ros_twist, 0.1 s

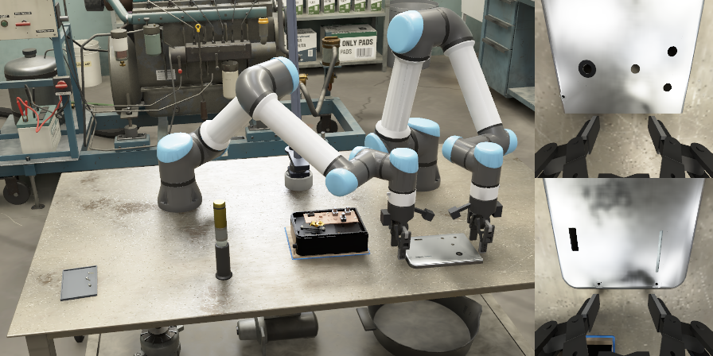R 514 199 28, 0 0 -100, 100 -3 0, 66. L 521 438 27, 0 0 -100, -100 3 0, 66. Camera 2127 -376 1045, -90 11 -43, 14 99 -3

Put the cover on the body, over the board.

right_twist: {linear: {x: -0.002, y: 0.015, z: -0.016}, angular: {x: 0.00, y: 0.00, z: 0.00}}
right_gripper: {position: 0.066}
left_twist: {linear: {x: 0.000, y: -0.017, z: -0.003}, angular: {x: 0.00, y: 0.00, z: 0.00}}
left_gripper: {position: 0.066}
